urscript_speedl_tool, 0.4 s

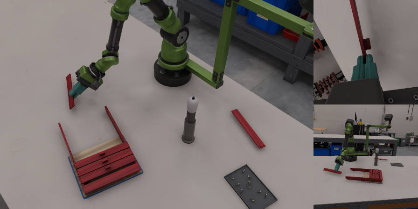R -337 869 878, -73 65 -23, 62 76 19, 4. Camera 910, 0 73 68, 100 0 0

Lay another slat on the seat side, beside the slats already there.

speedl(in_tool([0.004, -0.009, -0.062, -0.95, 0.22, 0.49]), a=5)
rq_move(254)
